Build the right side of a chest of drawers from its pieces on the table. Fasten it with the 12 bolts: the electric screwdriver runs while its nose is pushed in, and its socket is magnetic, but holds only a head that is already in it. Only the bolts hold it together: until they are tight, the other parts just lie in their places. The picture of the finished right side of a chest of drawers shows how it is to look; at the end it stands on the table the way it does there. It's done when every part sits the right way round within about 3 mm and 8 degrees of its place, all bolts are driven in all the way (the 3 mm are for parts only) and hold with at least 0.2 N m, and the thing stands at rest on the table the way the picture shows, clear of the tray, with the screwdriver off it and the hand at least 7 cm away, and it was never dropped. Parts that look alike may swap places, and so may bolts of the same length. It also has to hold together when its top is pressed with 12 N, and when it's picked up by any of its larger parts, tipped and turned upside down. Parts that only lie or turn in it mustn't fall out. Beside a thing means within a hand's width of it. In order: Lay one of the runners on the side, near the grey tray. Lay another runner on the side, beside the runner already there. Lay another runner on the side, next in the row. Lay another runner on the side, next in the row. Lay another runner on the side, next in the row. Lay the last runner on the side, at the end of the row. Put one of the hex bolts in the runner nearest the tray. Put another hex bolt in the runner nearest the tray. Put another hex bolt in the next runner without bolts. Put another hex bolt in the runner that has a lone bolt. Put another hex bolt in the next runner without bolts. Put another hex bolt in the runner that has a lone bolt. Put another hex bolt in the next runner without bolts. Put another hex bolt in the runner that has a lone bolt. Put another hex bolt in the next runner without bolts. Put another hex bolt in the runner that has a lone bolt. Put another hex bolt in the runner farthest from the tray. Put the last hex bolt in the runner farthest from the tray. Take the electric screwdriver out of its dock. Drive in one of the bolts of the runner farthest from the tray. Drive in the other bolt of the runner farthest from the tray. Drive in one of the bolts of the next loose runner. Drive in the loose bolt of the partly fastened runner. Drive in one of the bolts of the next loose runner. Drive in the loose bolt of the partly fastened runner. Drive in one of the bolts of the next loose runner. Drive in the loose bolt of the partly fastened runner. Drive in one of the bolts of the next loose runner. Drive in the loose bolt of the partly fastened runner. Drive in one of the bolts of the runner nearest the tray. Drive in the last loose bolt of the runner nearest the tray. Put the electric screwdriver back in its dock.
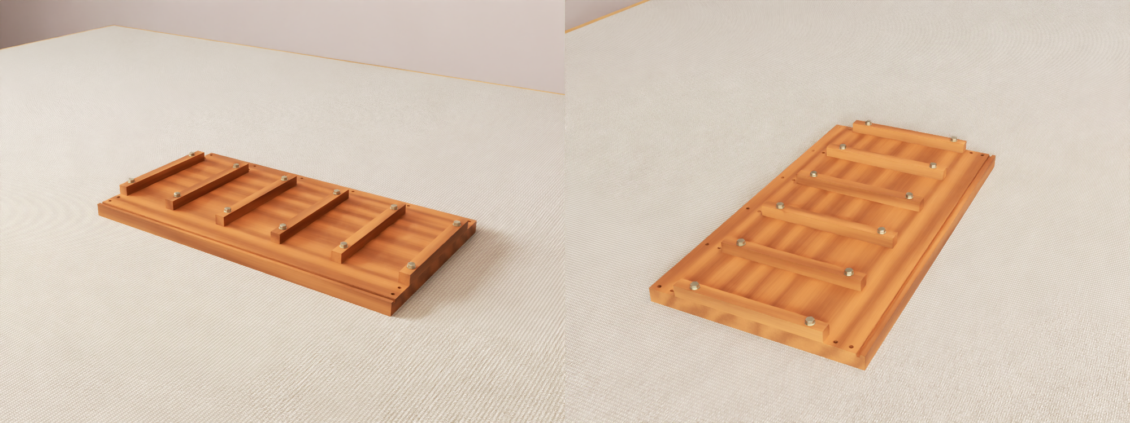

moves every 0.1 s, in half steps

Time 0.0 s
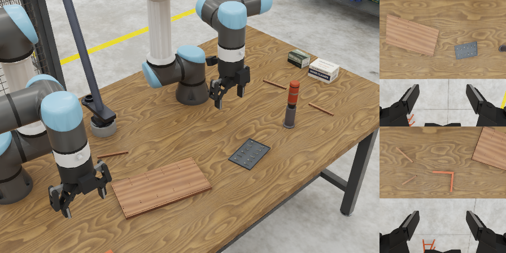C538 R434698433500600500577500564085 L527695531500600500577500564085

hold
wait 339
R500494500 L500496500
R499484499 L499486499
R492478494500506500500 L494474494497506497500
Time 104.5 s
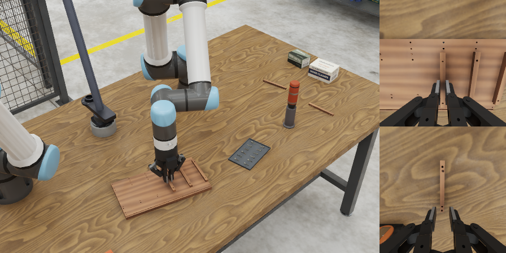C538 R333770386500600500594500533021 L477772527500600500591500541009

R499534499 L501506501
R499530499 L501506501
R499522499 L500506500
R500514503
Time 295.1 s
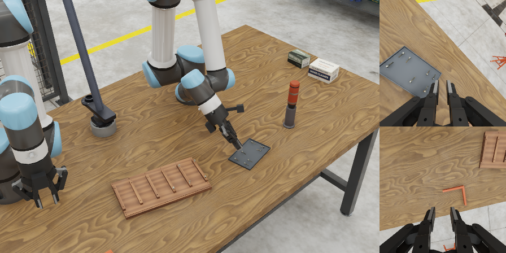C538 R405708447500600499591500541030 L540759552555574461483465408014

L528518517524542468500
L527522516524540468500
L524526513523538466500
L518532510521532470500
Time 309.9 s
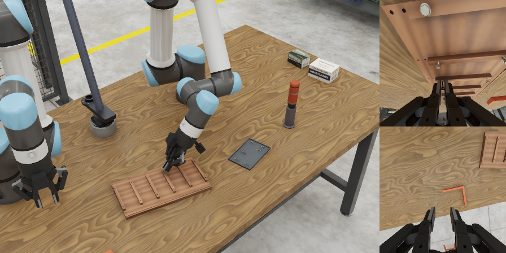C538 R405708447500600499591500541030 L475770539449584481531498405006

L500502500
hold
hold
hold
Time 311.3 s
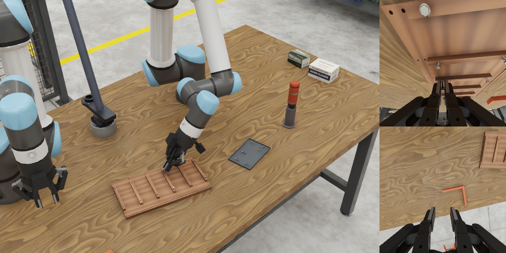C538 R405708447500600499591500541030 L475770539449584481531498405006

hold
hold
hold
hold
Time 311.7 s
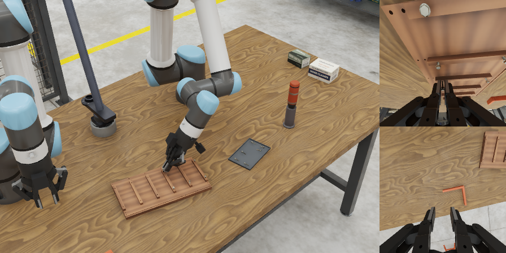C538 R405708447500600499591500541030 L475770539449584481531498405006

hold
hold
hold
hold
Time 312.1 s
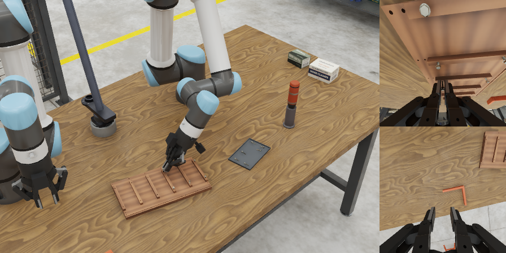C538 R405708447500600499591500541030 L475770539449584481531498405006

L503500500
L503496500
L501496501
hold
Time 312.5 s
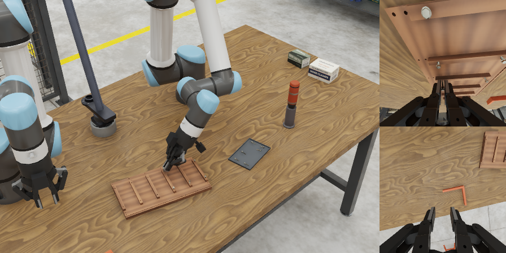C538 R405708447500600499591500541030 L475770539449584481531498405006

L499502501
hold
hold
L500502500
hold
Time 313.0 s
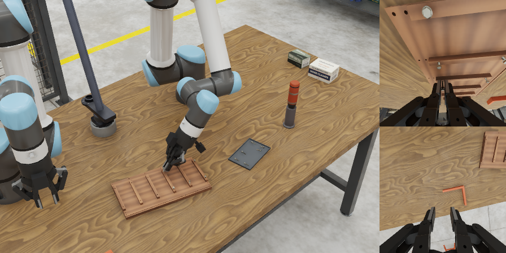C538 R405708447500600499591500541030 L475770539449584481531498405006

L499502499
hold
L500502500
hold
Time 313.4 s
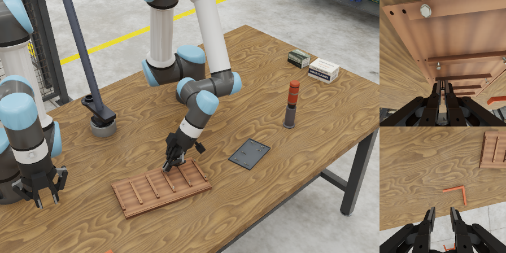C538 R405708447500600499591500541030 L475770539449584481531498405006

L501502501
hold
L500502500
hold
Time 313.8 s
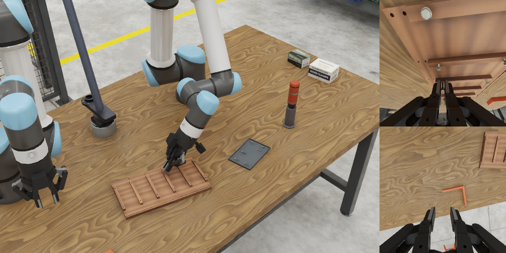C538 R405708447500600499591500541030 L475771539449584481531498405006

hold
hold
hold
hold
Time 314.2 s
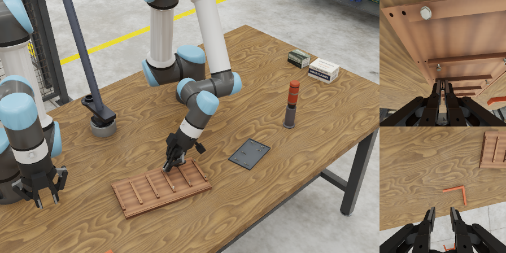C538 R405708447500600499591500541030 L475771539449584481531498405006

hold
hold
hold
hold
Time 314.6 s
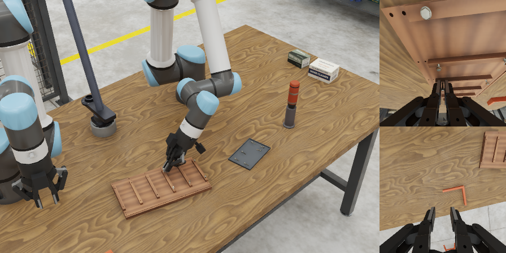C538 R405708447500600499591500541030 L475771539449584481531498405006

hold
hold
hold
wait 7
L500500497
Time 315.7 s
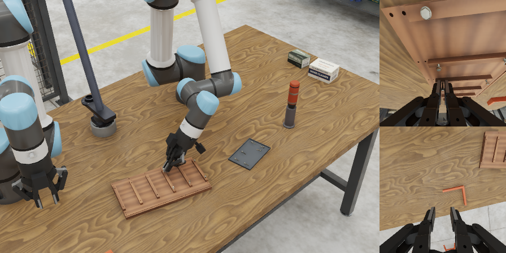C538 R405708447500600499591500541030 L475771539449584481531498405006

L500502497
hold
L500500500500500500515
L500500500500500500508
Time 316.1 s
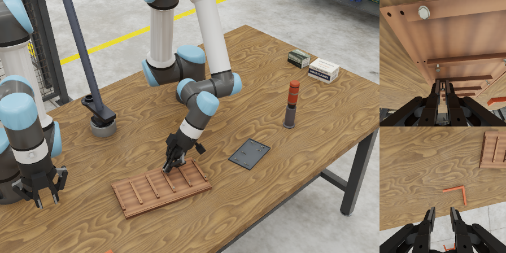C538 R405708447500600499591500541030 L475771539449584481531498405021

hold
hold
L500498500
L500488500
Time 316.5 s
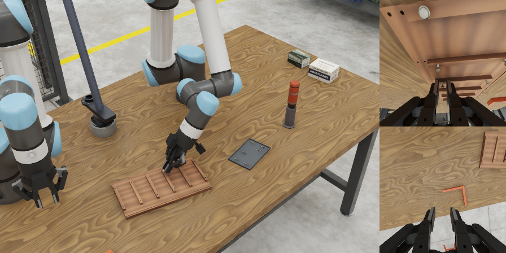C538 R405708447500600499591500541030 L475771539449584481531498405014

L503474500500498500500
L508456503504496499500
L518444507510490499500
L535446510523478494500
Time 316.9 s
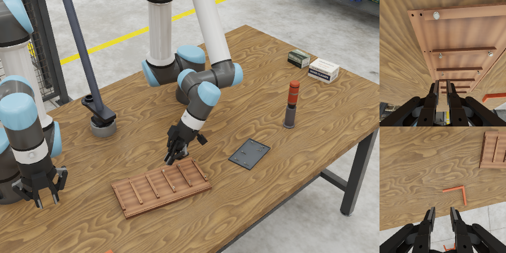C538 R405708447500600499591500541030 L478761540451585482537502407014

L549454513535466493500
L562464517541462493500
L569476522542460492500
L573484523542460492500
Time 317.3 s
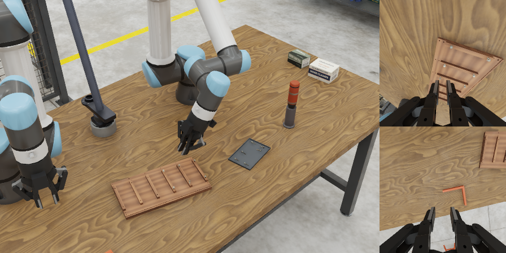C538 R405708447500600499591500541030 L492754544459591495563524426014

L578488524542460492500
L580492524542460492500
L583498524544460490500
L586502524544460490500
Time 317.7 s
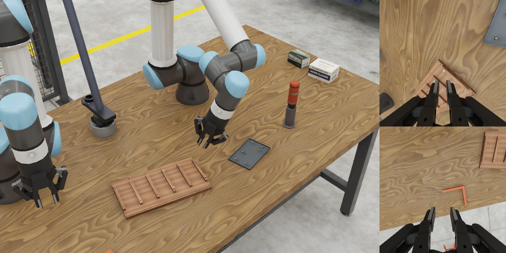C538 R405708447500600499591500541030 L510752550464592512583538459014

L585504523542460492500
L586504522542460492500
L588506520544460490500
L586508522544460490500
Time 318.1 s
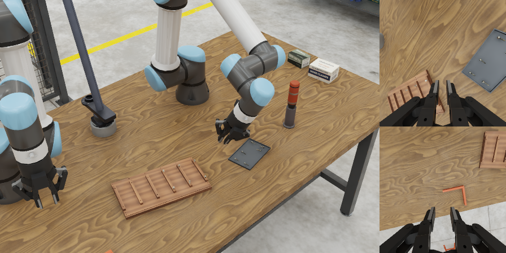C538 R405708447500600499591500541030 L528753554463588529592539499014

L586510524544460493500
L583512524544460493500
L582516523542460492500
L576520520542460492500
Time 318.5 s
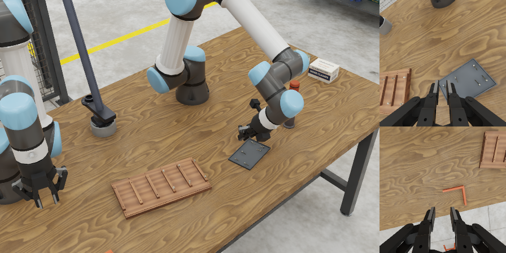C538 R405708447500600499591500541030 L546755560456579543588528538014

L576524520542460492500
L569530519542460492500
L561536516540462492500
L544544513534468495500
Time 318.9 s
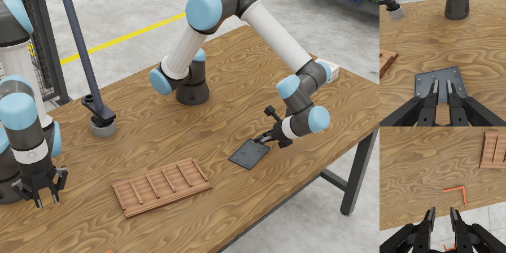C538 R405708447500600499591500541030 L560762563447568550573507568014

L528548509527476496500
L514542506514488497500
L507528504
L503514503
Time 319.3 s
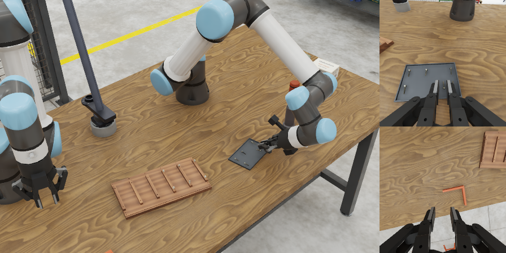C538 R405708447500600499591500541030 L563770565443564552567500574014

hold
hold
hold
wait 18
L500500500500498500503
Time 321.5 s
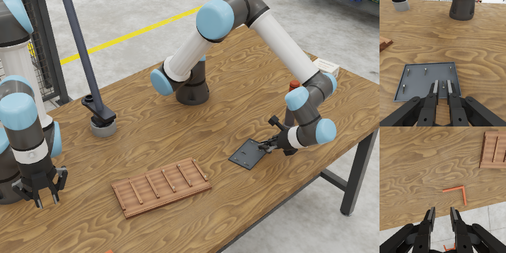C538 R405708447500600499591500541030 L563770565444564552567500574014

L499504501500494500500
L499508504500490500496
L496514507500486500500
L496518507500482500500
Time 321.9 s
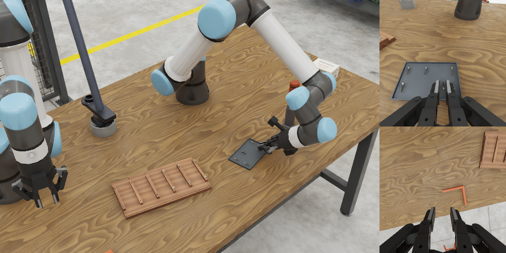C538 R405708447500600499591500541030 L563772566439564547561499579011

L497518506500486500500
L500512503
L500510503
L500508503
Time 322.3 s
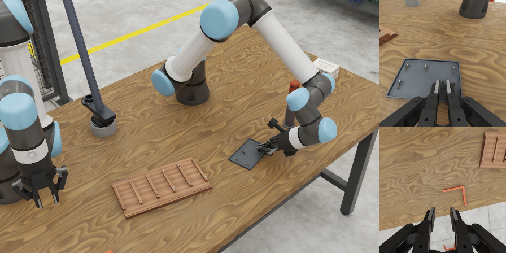C538 R405708447500600499591500541030 L562775567437564544557499582011

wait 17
L500502500
hold
L499504501500500500489
hold
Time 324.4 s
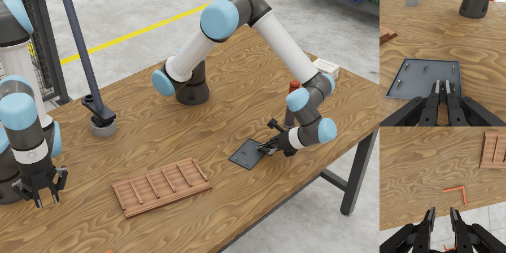C538 R405708447500600499591500541030 L562775567437564544557500582006

hold
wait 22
L501500501
L501488501
L497472500500498497500
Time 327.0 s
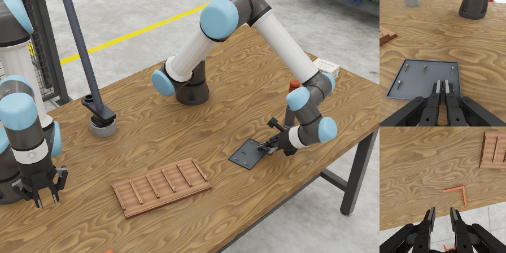C538 R405708447500600499591500541030 L562774567437564544557499582006

L489456494499496493500
L472448483499492487500
L448448467497486475500
L431456459496480465500
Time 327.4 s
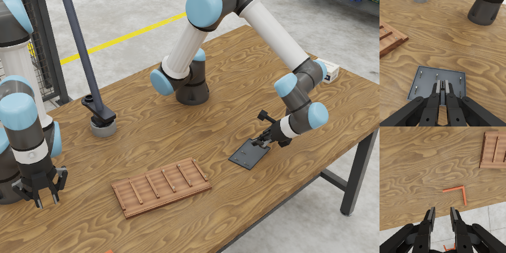C538 R405708447500600499591500541030 L554763562444574538550493586006

L424466454496478462500
L420476453496478462500
L415480449495480463500
L414482447495480466500
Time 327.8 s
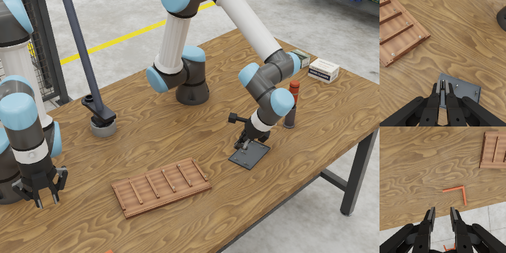C538 R405708447500600499591500541030 L536758551462588529532483593006

L414482450495480466500
L414486453495480466500
L415490451496480467500
L418494452496482467500
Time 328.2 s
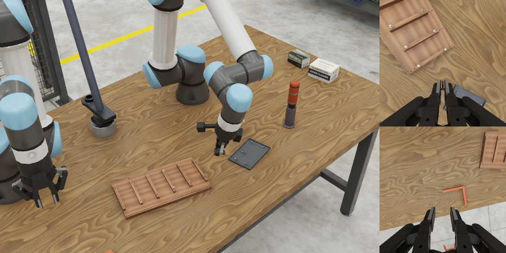C538 R405708447500600499591500541030 L518755540482596522513480597006

L417496453496482467500
L414498453496482467500
L414502453496482467500
L417504453496482467500
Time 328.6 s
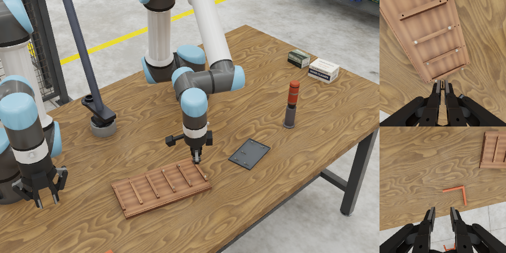C538 R405708447500600499591500541030 L499755530504598519494481598006

L414502450496480465500
L414504450496480465500
L413510451496480465500
L411518453497480463500
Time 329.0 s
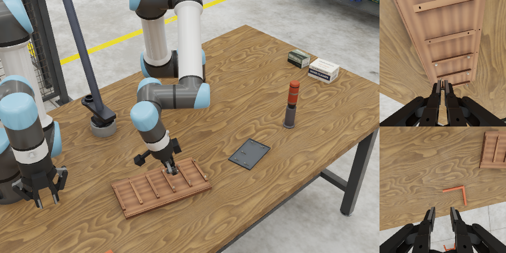C538 R405708447500600499591500541030 L480756519528594519475488596006

L415526454496480462500
L428534459495480463500
L448546470496484470500
L469550483497490480500
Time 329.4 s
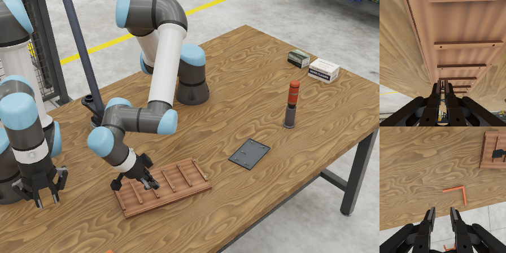C538 R405708447500600499591500541030 L466765511548585521461499592006

L486540494500494492500
L496526499
hold
hold
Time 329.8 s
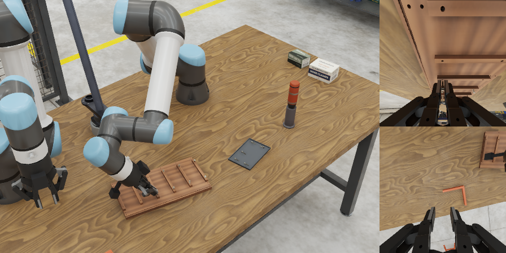C538 R405708447500600499591500541030 L465769510549584522459500591006

hold
L500500500
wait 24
L500502500
L500504500
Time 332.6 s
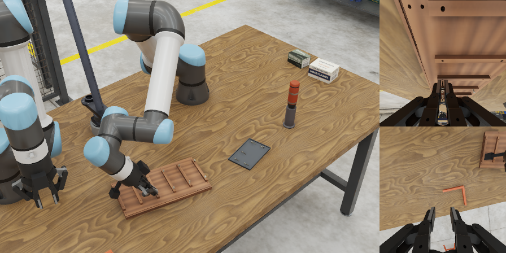C538 R405708447500600499591500541030 L465769510549584522459500591006

L500506500
hold
L500502497
hold
